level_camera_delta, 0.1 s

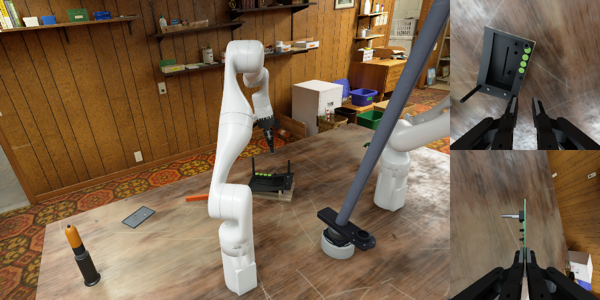R 742 608 1214, -47 68 56, -10 -67 73, 2. L 156 537 1085, 17 98 -11, 5 10 99, 23. Camera 708, -4 44 90, 100 9 0

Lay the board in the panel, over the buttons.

R468472490499488492498 L537471511484482482539
